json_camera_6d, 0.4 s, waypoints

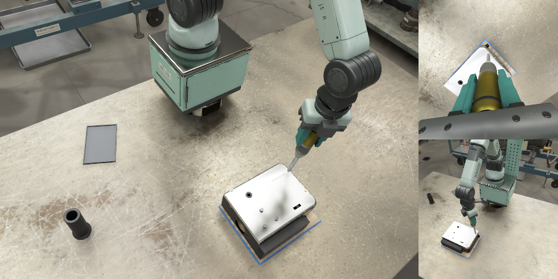R 240 0 753, -8 53 84, 100 7 6, 34. Camera 829, 8 -60 -80
{"arm": {"position": [0.240, 0.000, 0.753], "rotation": [0.025, -0.843, 0.538, 0.996, 0.065, 0.056], "gripper": 0.034}}

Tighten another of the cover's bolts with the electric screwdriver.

{"arm": {"position": [0.239, -0.009, 0.759], "rotation": [0.021, -0.809, 0.587, 0.997, 0.064, 0.052], "gripper": 0.023}}
